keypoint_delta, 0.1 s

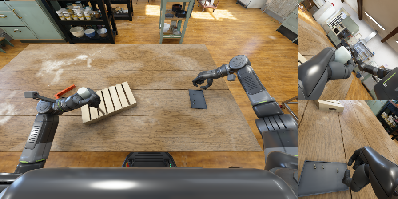R 318 504 407, -9 99 -15, -87 0 50, 4, tips 17 33 106, 18 61 108, 6 43 74, -10 40 66, -21 39 60. L -201 335 191, 86 -8 -50, -49 15 -86, 0, tips 35 -63 103, 20 -37 69, 5 -35 69, -9 -31 65, -22 -30 63. Base. Head 0 53. Camera 1323, 0 85 53, 100 0 0

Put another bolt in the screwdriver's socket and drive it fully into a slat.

R500500500504500498496500502t500500500i500500500m500500500r500500500l500500500 L500501501500502499500502499t499498499i501491487m500488491r499488489l500488484 B500500500
